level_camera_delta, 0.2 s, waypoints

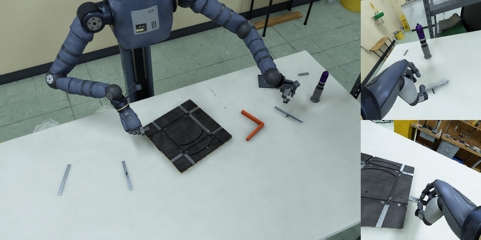R -173 1278 1006, 28 95 12, 41 -1 -91, 2, tips 18 34 106, 19 59 108, 7 45 63, -10 43 56, -22 42 51. L 529 1262 1187, 24 95 -19, -63 1 -78, 13, tips 17 -27 107, 17 -66 108, 6 -43 74, -9 -40 66, -21 -39 60. Base. Camera 1369, 0 77 64, 100 0 0

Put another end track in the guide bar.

R532512518501483500498t501507497i501494498m500500500r499500500l500500500 L500500500500500500501t500500500i500500500m500500500l500500500 B500500500
